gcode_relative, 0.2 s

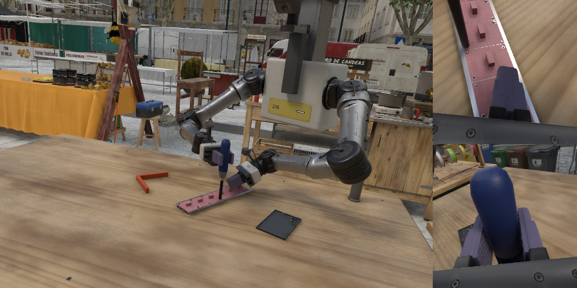R 514 44 169, 27 96 0, 96 -27 0, 32. L 428 9 45, 79 -38 -48, -43 -90 0, 0. Base. Camera 1240 689 501, -69 -66 -28, -71 70 9

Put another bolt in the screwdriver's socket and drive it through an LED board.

T1 G91 G1 X0.6 Y0.0 Z-0.1 A0.0 B0.0 C0.0 S0.2
